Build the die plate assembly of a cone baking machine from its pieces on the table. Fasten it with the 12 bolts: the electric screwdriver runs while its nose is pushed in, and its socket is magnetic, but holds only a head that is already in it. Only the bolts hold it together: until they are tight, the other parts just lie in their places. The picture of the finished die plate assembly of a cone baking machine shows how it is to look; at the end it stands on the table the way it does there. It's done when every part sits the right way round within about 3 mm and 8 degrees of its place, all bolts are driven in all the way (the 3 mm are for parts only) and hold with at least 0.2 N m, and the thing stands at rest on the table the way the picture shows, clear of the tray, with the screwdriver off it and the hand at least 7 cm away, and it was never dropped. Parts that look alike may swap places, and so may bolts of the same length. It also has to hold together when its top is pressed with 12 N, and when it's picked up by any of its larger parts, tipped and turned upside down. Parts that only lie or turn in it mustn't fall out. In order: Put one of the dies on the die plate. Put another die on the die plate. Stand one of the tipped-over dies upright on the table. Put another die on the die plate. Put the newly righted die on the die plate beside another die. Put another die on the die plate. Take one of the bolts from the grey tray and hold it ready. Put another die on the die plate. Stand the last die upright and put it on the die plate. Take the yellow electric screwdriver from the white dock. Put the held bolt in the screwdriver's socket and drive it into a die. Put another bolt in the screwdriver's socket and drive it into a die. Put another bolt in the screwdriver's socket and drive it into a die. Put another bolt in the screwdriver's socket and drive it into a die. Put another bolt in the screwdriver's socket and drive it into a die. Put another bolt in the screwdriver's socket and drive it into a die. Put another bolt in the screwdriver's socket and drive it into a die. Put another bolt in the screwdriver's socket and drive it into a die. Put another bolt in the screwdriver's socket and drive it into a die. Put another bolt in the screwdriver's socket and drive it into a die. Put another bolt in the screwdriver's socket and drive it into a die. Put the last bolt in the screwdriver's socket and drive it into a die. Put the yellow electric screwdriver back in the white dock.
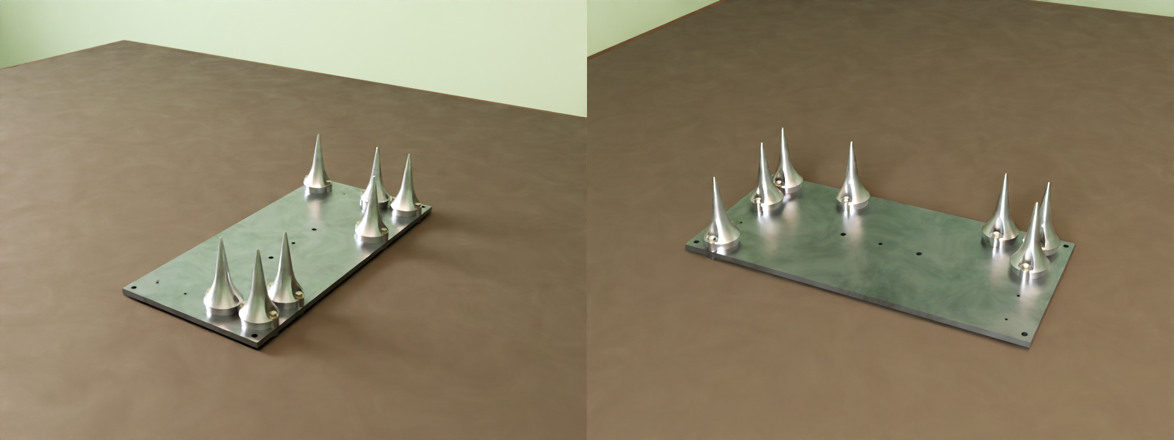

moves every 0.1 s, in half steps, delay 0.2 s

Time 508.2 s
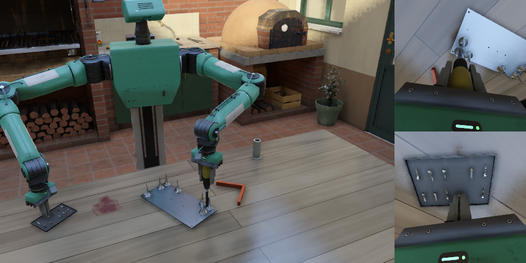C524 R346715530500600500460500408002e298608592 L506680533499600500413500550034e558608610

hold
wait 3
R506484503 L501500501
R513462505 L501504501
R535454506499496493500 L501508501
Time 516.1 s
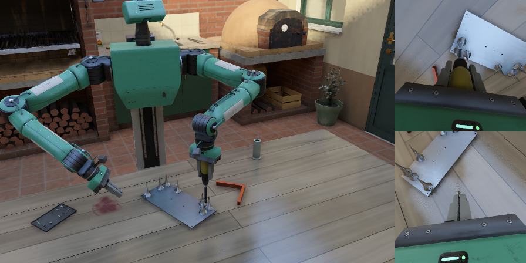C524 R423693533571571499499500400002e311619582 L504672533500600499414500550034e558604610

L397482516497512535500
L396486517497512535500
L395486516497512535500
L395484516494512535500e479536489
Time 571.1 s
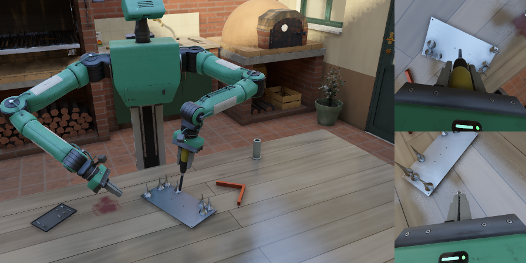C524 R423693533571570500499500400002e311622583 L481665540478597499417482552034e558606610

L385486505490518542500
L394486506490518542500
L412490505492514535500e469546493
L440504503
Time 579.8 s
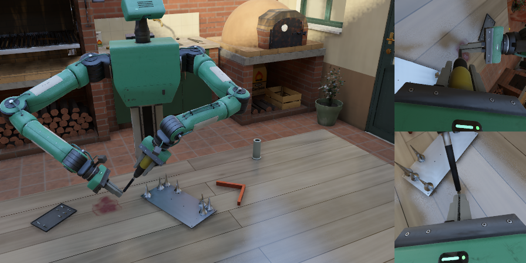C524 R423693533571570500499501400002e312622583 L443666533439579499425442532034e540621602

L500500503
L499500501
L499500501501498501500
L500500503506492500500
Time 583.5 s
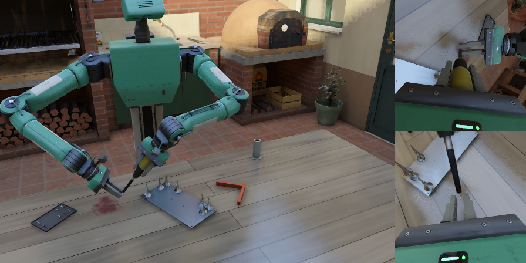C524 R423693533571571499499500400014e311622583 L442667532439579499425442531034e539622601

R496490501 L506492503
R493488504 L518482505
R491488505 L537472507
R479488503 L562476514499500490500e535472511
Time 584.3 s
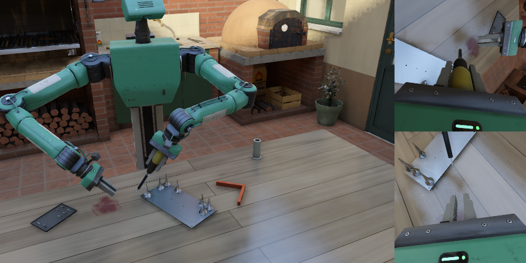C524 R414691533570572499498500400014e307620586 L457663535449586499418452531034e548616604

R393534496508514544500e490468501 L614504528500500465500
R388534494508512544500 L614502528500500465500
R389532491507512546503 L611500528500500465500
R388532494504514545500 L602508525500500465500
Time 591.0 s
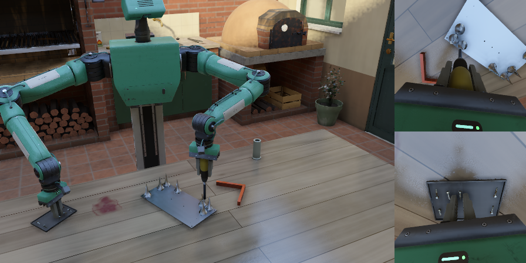C524 R358715530500600500461500408012e303611588 L504679544499600498405500531034e564607616

R500500503500502500500 L501500501
hold
hold
hold
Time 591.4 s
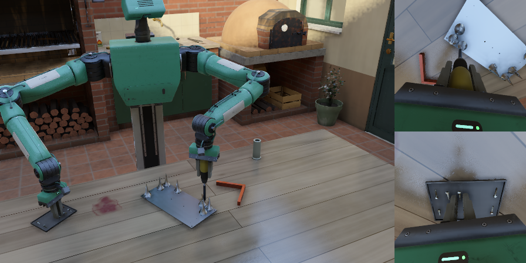C524 R358715530500600500461500408012e303612588 L504680545499600498405500531034e564607616

L500496503499500499500
hold
R500500503500500500488 L501498501
L501502501
L500504503
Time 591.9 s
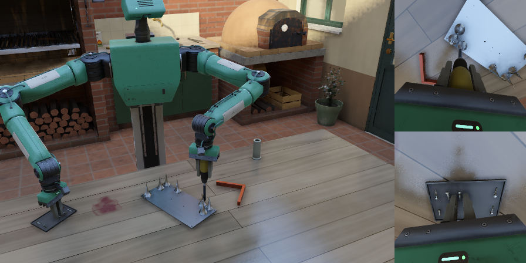C524 R358715530500600500460500408012e303612588 L504680545499600498405500531034e564607616

L501506504
L503508503
L503508503
L503512503
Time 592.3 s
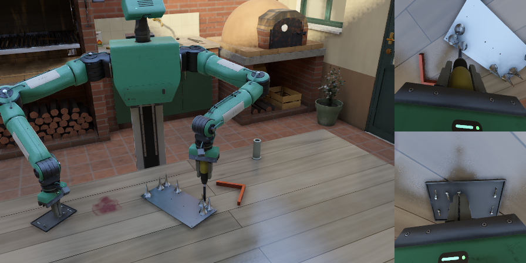C524 R357715530500600500460500408001e303612588 L504682545499600498405500531034e564608616

L503514503
hold
L503512500
hold
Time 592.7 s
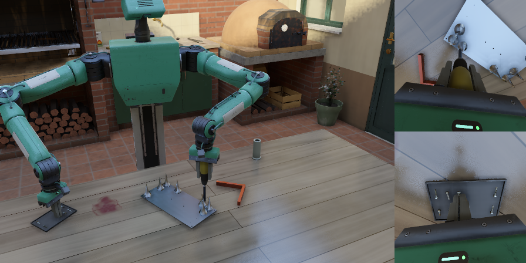C524 R357715530500600500460500408001e303612588 L504683545499600498405500531034e564609616

hold
hold
hold
L503510503
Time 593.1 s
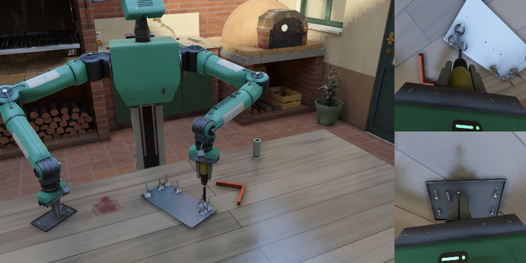C524 R357715530500600500460500408001e303612588 L504683544499600499405500532034e563609615

hold
hold
hold
R501498501
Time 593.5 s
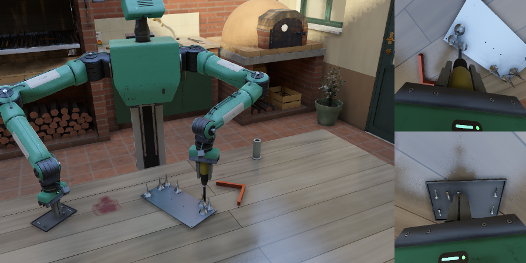C524 R357715530500600500460500408002e303612588 L504683545499600499405500531034e563609616

R507480502
R514460503499498499500
R542454502498492489500
R572460501498488474500
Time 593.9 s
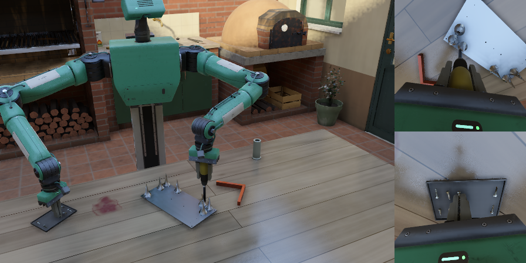C524 R358714530500600500460501408002e303611588 L504683544499600499405500531034e563609615

R597466505497484465500
R610472510496480460500e510506490
R613472510495480459500
R614470509493482460500
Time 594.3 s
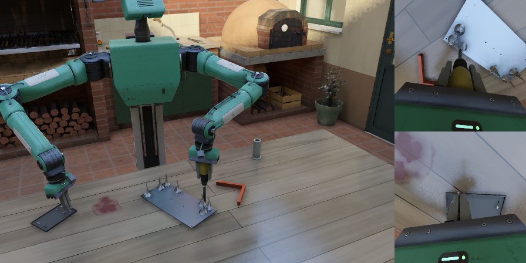C524 R375705531521598499471505404002e303611588 L504683544500600499405500531034e563609615

R614472509492482461500
R614472509490484460500 L503508503
R609470508490484460500
R600470508490486463500
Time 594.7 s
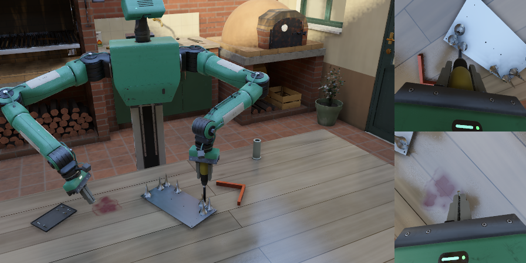C524 R397700532545589499485506401002e305614586 L504683545499600498405500531034e564609616

R582476506491488470500 L503508503
R561484507494492479500
R534490504495496488500
hold
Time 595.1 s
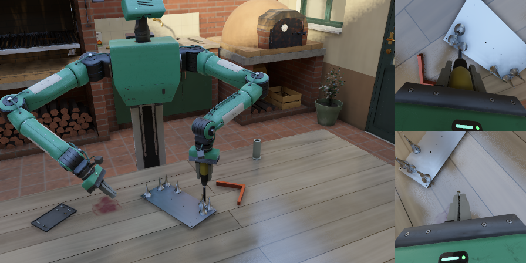C524 R418694533567574499497502400002e310621584 L504683544499600499405500531034e563609616

hold
hold
hold
hold
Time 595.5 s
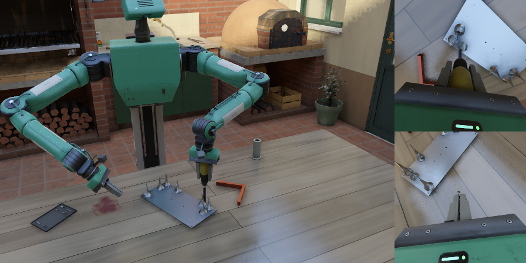C524 R422693533571571499499500400002e311623584 L504683545499600498405500531034e563609616

hold
L501508504
hold
L501508501
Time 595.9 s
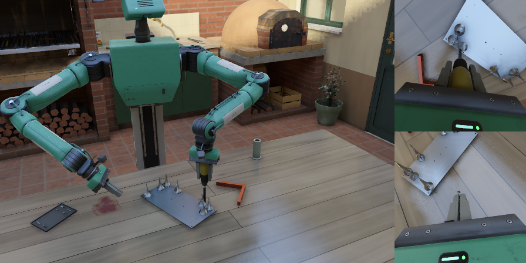C524 R422693533571571499499500400002e311623584 L504683545499600498405499531034e564609616

L503508503
hold
L503508503
L503508503
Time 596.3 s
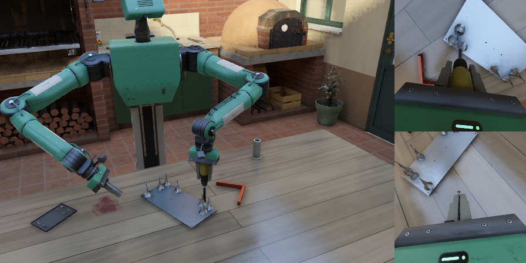C524 R422693533571571499499500400002e311623584 L504684545500600498405500531034e563609616

hold
hold
L501508501
hold
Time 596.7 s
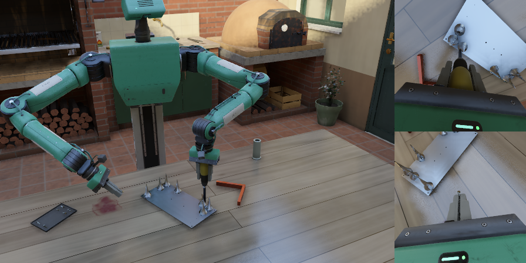C524 R422693533571571499499500400002e311623584 L504684545499600498405500531034e564610616

L503508503
hold
L503510503
hold
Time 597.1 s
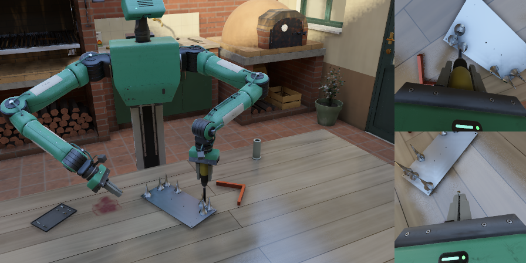C524 R422693533571571499499500400002e311623584 L504684545499600498405500531034e563610616

hold
hold
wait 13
L501496501
L501474501
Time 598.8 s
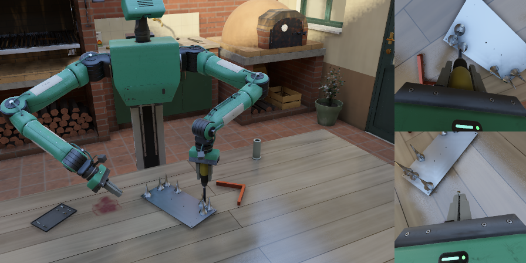C524 R422693533571571499499500400002e311623584 L504684545499600498405500531034e563610616

L497446503
L489420502e498460491
L465420500498506507500
L436438499498514521500
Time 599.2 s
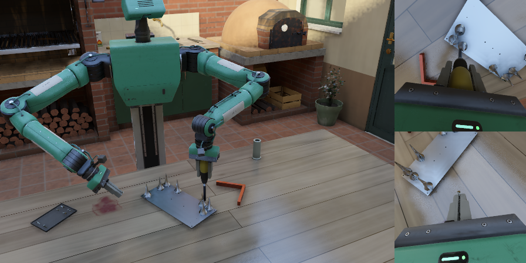C524 R422693533571571499499500400002e311623584 L504679544499600498405500531034e564607616

L414462498499520531500
L402478498497522535500e479524484
Re506498495 L395486496493522537500
L393486496491522538500
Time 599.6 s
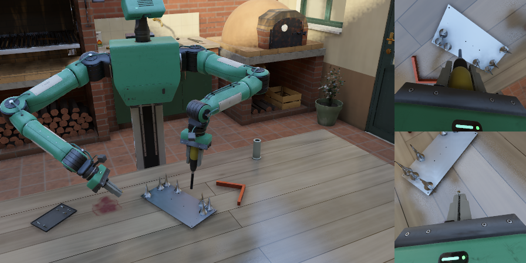C524 R422693533571571499499500400002e311622584 L491665544486599498409488540034e562604614

R500496503500500500500 L393486496490522536500
L394488497490522536500
L401486496489520535500e465546483
L410488496487518533500
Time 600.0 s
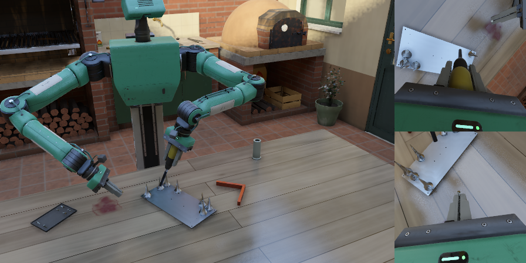C524 R422693533571571499499500400002e311622584 L468663543459591498424467556034e556611610

L428496499491514525500
L450510499e469524487
L473514500498502504500
L489506502
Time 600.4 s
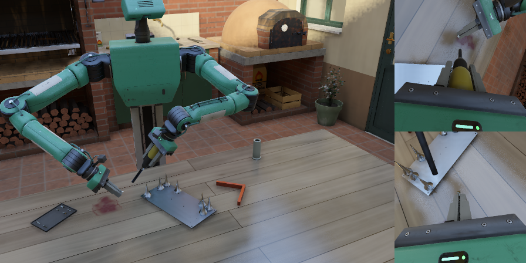C524 R422693533571571499499500400002e311622584 L448661542439579499441456568034e549621607

hold
L503496503
hold
hold
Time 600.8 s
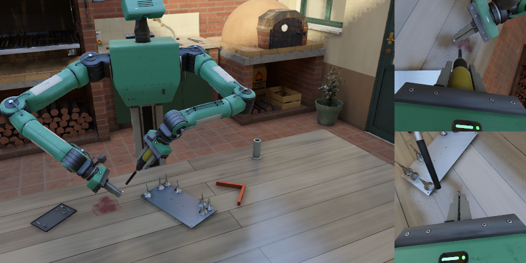C524 R422693533571571499499500400002e311622584 L444664542438578499443455568034e547623606

hold
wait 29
L501498499503496500500
L500498492513484502500
L499500482523472501500
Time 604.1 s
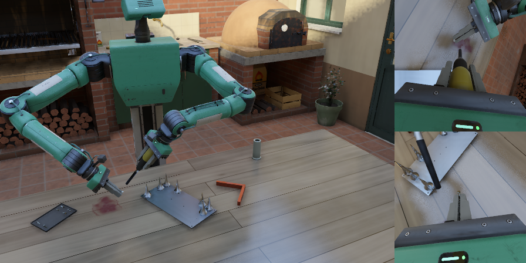C524 R422693533571571499499500400002e311622584 L444664541438578499442454567034e546623606

L498502474530462500500e481490485
L500502473530460500500
L499502479525466501500
L499502487520474501500
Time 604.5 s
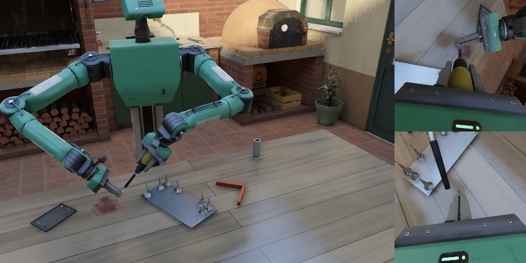C524 R422693533571571499499500400002e311622584 L443664536438578499429444544034e544622604

L499502493511484500500
L497502497
hold
L500498503500500500500
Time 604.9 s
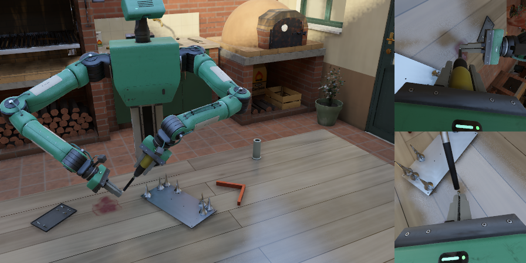C524 R422693533571571499499500400002e311622584 L443666533438578499424440524034e541621602

hold
hold
L501496501
hold
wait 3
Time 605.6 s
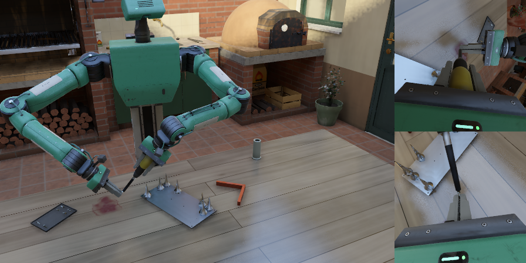C524 R422693533571571499499500400002e311622584 L442666533438579499424440524034e540621602

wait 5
L500498503
L498500504
L498502504
L500500503
L500498503
L500498503501498499500
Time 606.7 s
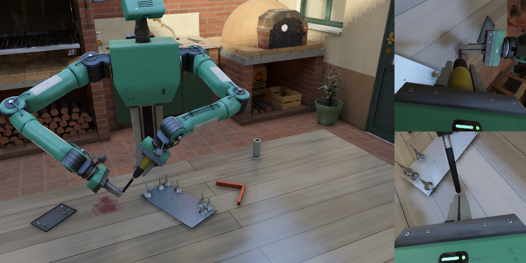C524 R422693533571571499499500400002e311622584 L442667533438578499424440524034e540622602

L500498503506492500500
L501498501506492500500
L501498501494508500500
L501498501486518499500
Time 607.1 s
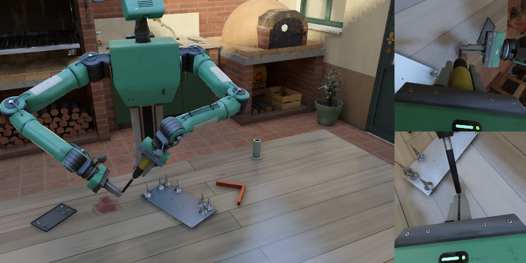C524 R422693533571571499499500400001e311622584 L441667533438579499423440520034e540622602

L503496503494506500500
L504494504503492500500
hold
L503496503501498499500
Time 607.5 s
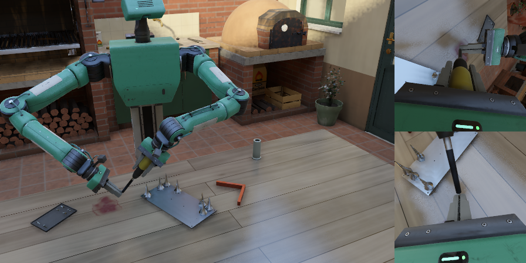C524 R422693533571571499499500400002e311622584 L442667533438579499424440526034e540622602

hold
L501496501500500500500
hold
hold
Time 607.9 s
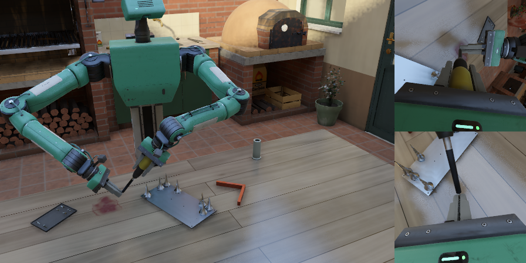C524 R422693533571571499499500400002e311622584 L442667533438579499423440524034e540622602

hold
L503496503
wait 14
R501496501500500500514
R501498501500500500512
hold
hold
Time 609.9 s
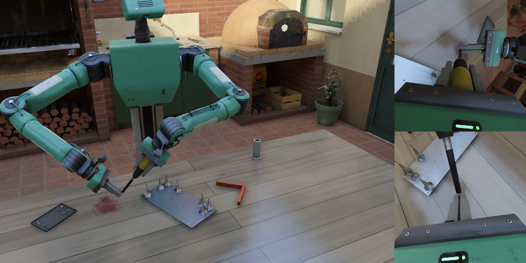C524 R422693533571570499499500400009e311622584 L442667533438578499424440524034e540622602

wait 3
R500496503 L503494503
R496492504 L506492503
R491490502 L514484506
R491488502 L526472511e520484506
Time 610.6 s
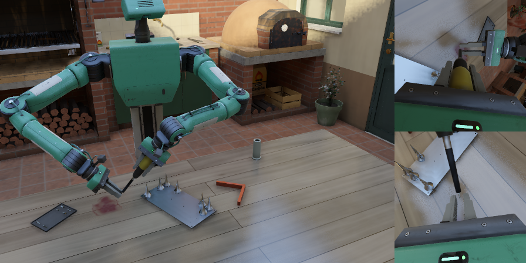C524 R422693533571570499499500400014e311622584 L442667533438579499423440524034e540622602

R481488504 L540474526500500489500
R465488503 L551488546500500470500
R438500503501502513500 L554500564499500457500
R416516504503506533500 L559502576502500452500e527436505
